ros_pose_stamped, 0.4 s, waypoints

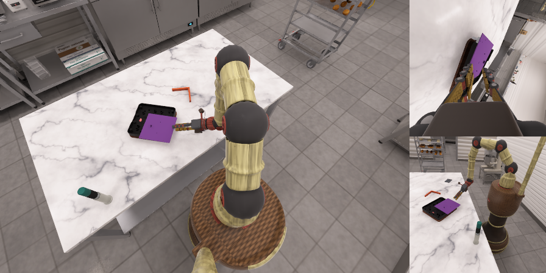R 571 -70 91, 68 62 -40, -3 57 82, 24. Base. Camera 29 147 990, 38 -30 -88, -62 -78 0
pose: {position: {x: 0.5711, y: -0.0702, z: 0.0908}, orientation: {x: 0.157, y: 0.821, z: 0.438, w: 0.330}}
gripper: {position: 0.0242}
base: {forward: 0.0000, left: 0.0000, turn_left: 0.000}

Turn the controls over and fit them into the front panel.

pose: {position: {x: 0.5873, y: -0.0555, z: 0.1157}, orientation: {x: -0.019, y: 0.882, z: 0.308, w: 0.355}}
base: {forward: -0.0001, left: -0.0001, turn_left: 0.000}
